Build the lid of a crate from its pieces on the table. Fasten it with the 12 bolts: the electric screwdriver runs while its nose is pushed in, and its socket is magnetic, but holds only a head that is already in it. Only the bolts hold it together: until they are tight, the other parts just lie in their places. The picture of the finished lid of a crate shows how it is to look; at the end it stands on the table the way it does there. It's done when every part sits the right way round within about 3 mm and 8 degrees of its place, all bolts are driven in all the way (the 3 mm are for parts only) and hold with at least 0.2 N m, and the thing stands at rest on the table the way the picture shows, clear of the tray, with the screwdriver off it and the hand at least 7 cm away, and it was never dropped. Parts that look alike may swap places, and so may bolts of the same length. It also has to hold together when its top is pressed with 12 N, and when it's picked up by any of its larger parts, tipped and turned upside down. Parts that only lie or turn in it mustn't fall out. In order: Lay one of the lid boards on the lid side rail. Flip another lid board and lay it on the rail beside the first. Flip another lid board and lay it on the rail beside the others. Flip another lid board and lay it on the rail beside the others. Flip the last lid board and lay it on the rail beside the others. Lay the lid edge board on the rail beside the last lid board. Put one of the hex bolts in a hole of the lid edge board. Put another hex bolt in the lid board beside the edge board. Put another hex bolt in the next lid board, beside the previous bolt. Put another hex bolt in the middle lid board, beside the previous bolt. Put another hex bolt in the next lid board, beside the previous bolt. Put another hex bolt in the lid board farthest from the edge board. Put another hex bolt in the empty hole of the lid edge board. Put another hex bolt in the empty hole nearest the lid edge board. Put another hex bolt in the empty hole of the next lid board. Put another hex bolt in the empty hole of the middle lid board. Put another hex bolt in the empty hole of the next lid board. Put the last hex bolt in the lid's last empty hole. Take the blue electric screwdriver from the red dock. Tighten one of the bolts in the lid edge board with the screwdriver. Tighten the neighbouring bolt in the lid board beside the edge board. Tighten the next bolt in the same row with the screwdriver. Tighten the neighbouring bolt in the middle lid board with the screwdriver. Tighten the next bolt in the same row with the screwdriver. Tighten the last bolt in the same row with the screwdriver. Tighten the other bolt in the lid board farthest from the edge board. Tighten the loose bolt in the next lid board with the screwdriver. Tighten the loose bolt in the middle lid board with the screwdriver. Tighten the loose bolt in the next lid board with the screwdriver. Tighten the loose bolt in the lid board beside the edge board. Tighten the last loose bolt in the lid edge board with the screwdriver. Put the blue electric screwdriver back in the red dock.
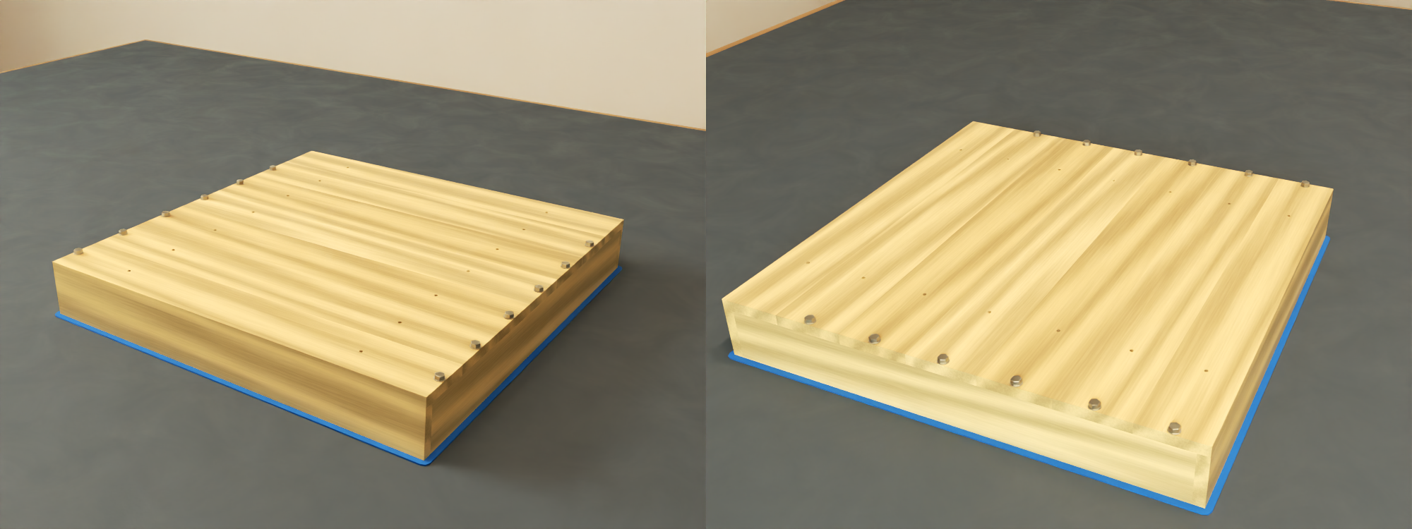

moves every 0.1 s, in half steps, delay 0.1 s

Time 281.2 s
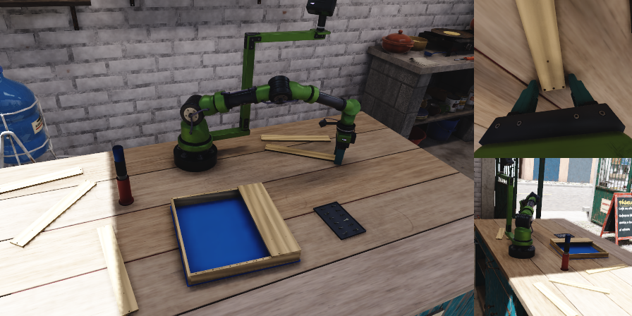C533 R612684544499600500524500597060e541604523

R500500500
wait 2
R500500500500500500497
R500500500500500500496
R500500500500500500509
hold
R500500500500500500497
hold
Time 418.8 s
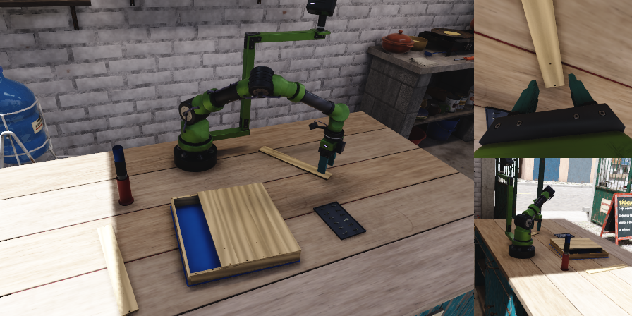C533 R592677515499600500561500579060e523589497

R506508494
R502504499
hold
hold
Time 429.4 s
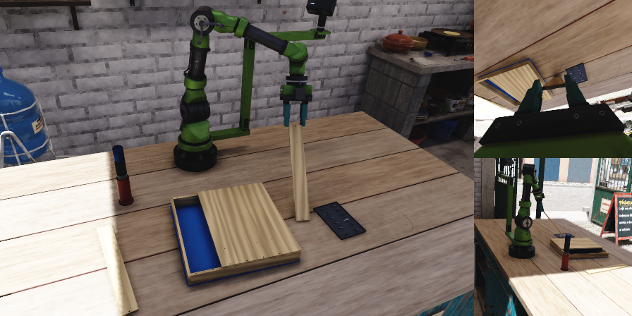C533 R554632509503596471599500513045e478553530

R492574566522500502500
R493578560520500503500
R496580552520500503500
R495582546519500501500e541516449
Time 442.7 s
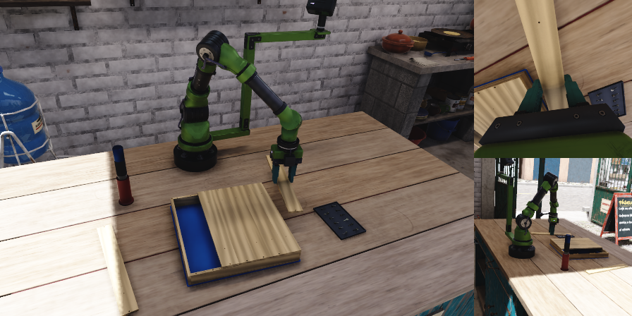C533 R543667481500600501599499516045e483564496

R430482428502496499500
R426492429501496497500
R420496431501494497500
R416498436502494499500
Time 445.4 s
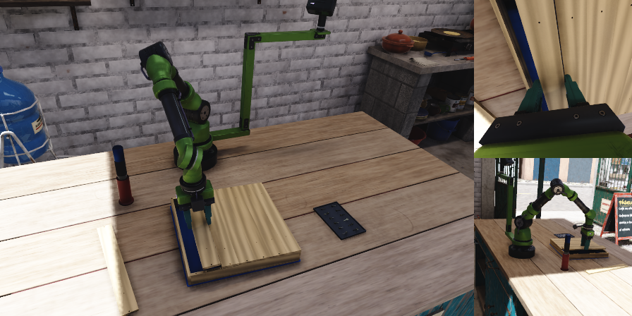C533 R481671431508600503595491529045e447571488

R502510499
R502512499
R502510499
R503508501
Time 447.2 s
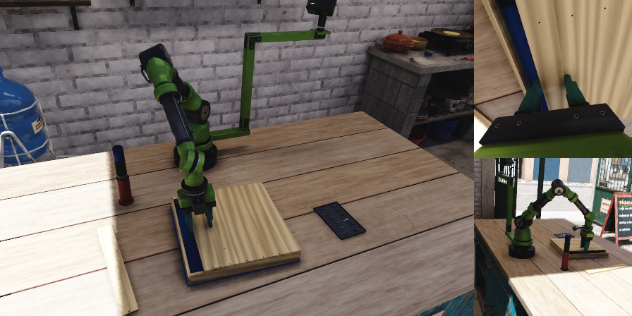C533 R482674431508600503595491529045e448572486

hold
hold
R499496498
R499488498
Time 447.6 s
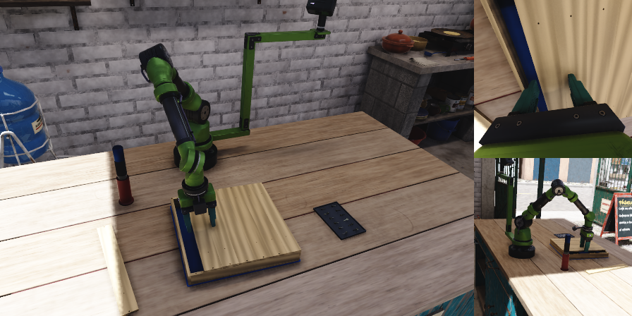C533 R483674431509600503595491529059e448572486

R500480500
R500470500
R500468500
R500474500
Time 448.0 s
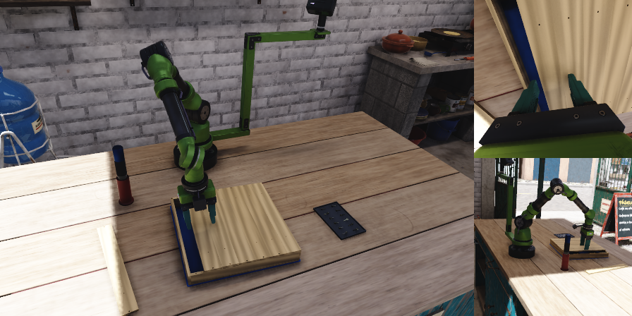C533 R482670431509600503595491529059e448570488

R500484500
hold
hold
hold
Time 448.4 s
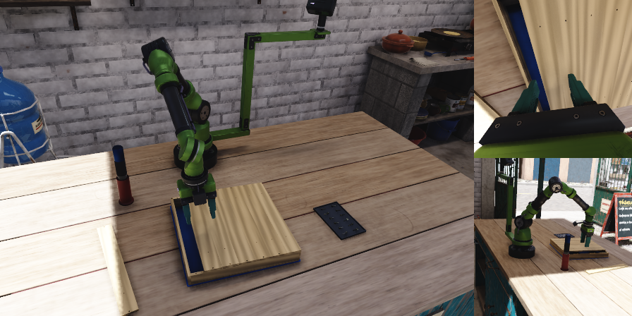C533 R482666431509600503595491529059e449569490

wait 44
R497496499
R495492498
R482490492498498501500
R467490481499496503504e499500503
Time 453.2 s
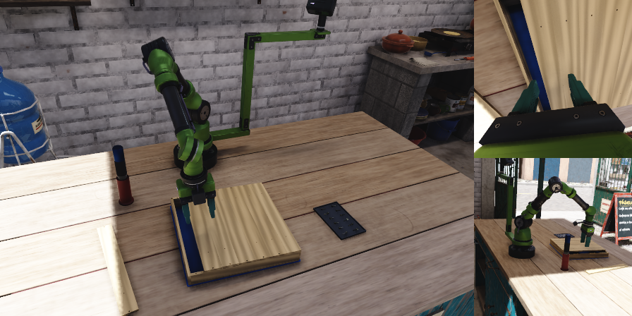C533 R482665431509600503595491529059e449569491

R446498472499494503500e500504496
R433506463499492503500e496510488
R420512456497492504500
R415516455497492504504
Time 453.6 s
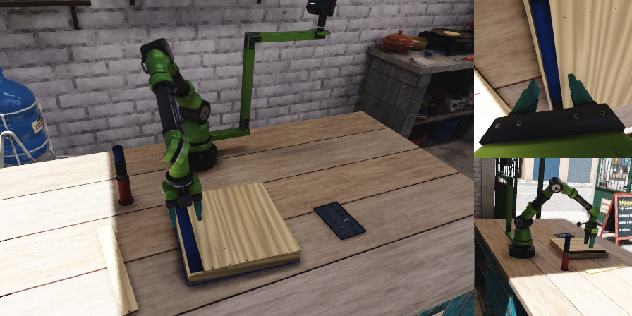C533 R471664425507600502594493533059e448570490

R412518454497490504497e484526474
R412518454498490505500
R414518453498490505500
R412518454498492505500
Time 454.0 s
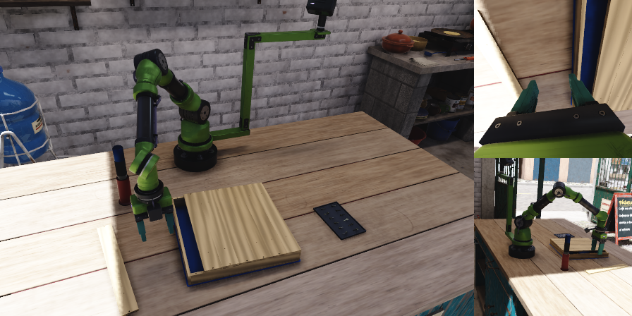C533 R452668415504600501592496540060e444576484

R416520457497492504500
R423522462497492504500
R439522471500494504500
R459522479499496503500
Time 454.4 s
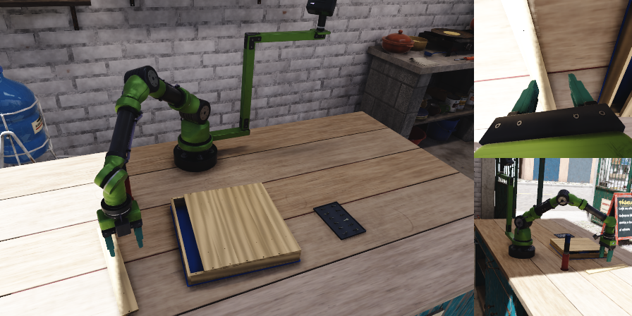C533 R434672406501600501589499545060e438586478

R479518486
R490514494
hold
hold
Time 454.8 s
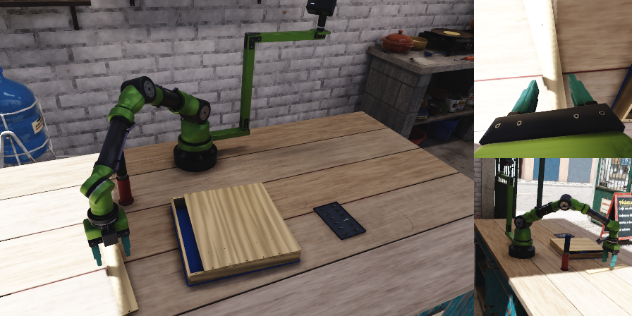C533 R428676403500600501588499547060e436591475

hold
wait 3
R500502500
hold
hold
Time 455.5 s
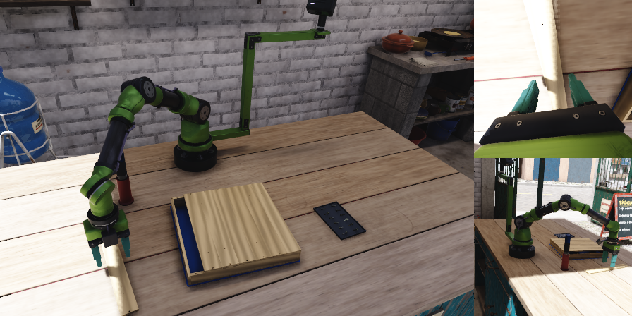C533 R428677403500600500588500547060e436591475

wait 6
R500504500
R501512502
R501524502
R500532500
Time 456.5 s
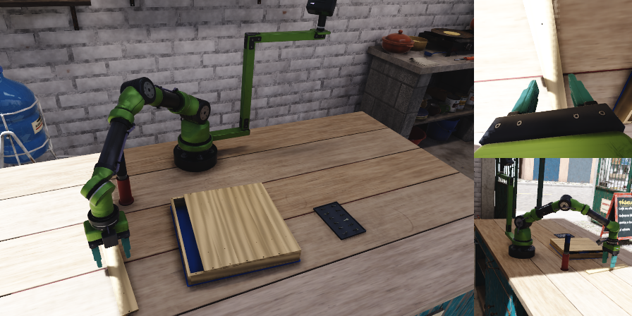C533 R428678403500600500588500547060e436591474

R500528500
R500516500
R500508500
hold
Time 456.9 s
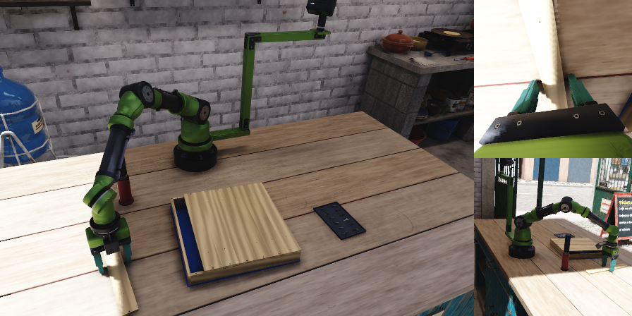C533 R428683403500600500588500547060e436594473

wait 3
R500500500500500500460
R500500500500500500460
R500500500500500500460
R500500500500500500460
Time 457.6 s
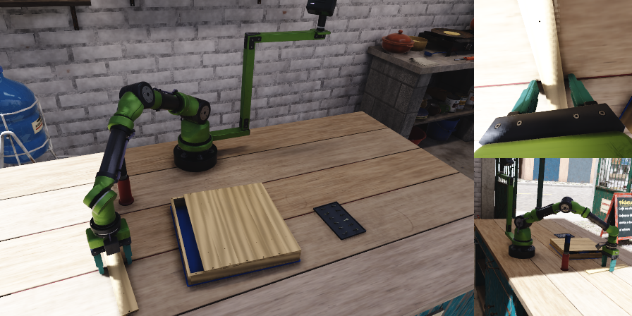C533 R428684403500600500588500547056e436594473

R500500500500500500460
hold
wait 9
R500496500
R500488500
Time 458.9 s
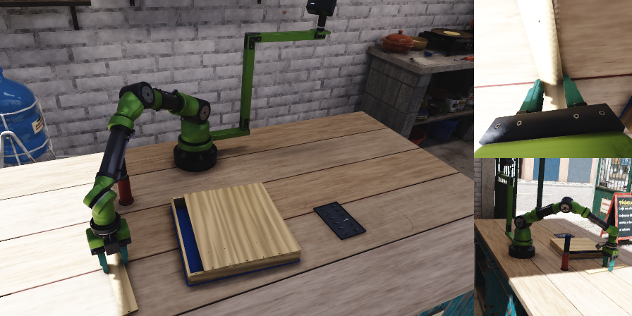C533 R428684403500600500588500547040e436594473

R504476503
R513458507500502500500
R525442514500504500500e508462523
R544436522501506497500
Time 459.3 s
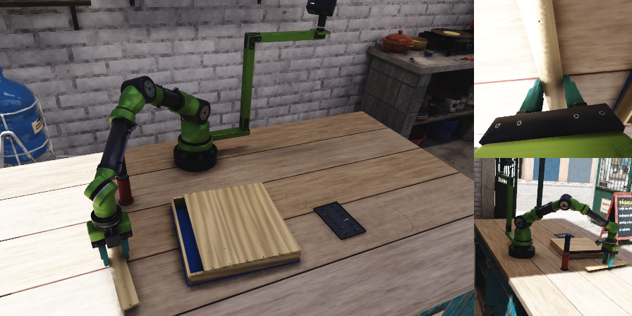C533 R430677404500600500589500546040e437591475

R559444534503508496500
R574458545502508495500e538440534
R584474551502510495500
R587488553502512495500
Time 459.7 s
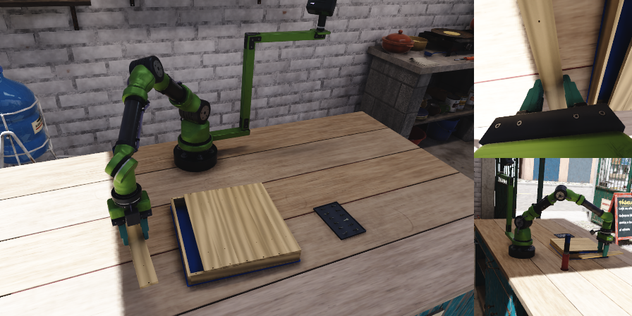C533 R446666413503600500592497540040e444576484

R592500553503512494500
R589510552504512495500
R579516546504510495500
R562520535503508496500
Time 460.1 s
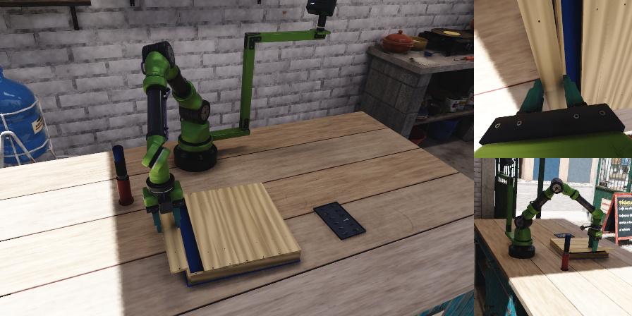C533 R463667423506600502594493532040e449570488

R542520523
R520516512501502497500
R506510503
hold
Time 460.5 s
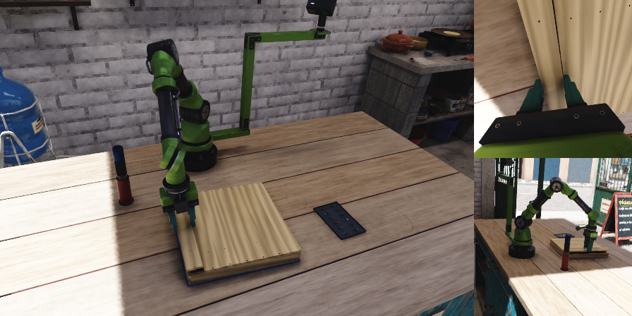C533 R471670428508600503595491529040e452569489

hold
R500500500
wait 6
R500502500
R500506500
R500510500501500497500
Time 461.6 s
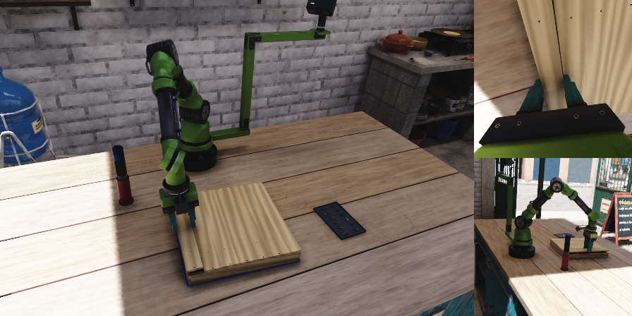C533 R471671428508600503595491529040e452569488

R502512499
R502510499
R502506499499500498500
R502504499
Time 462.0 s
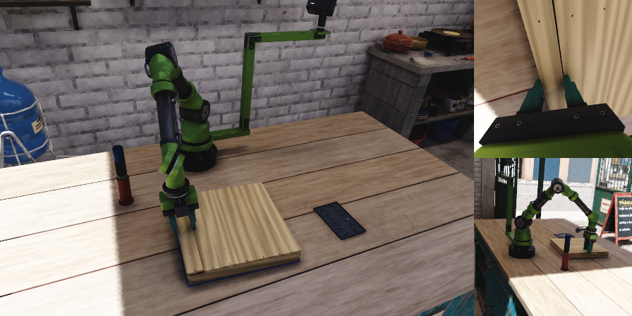C533 R471674428510599503595490529040e452570487

R503502501
hold
R503502501
hold
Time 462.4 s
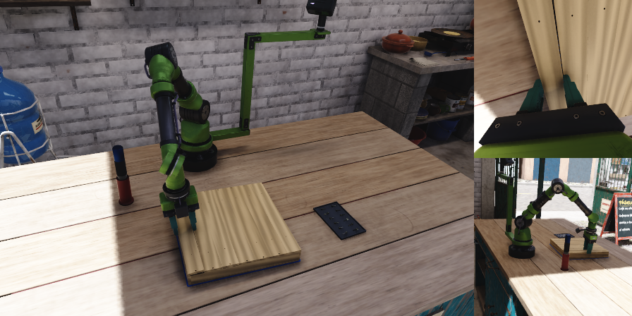C533 R471674428510599503595489530040e451571487

hold
hold
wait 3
R500500500500500500515
R500500500500500500514
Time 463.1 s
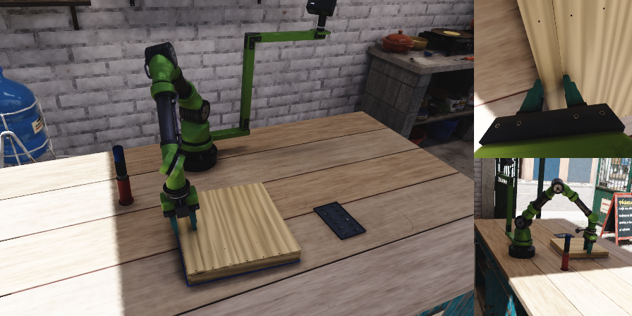C533 R472674428510599503595489529040e451571487

hold
hold
hold
R500494500
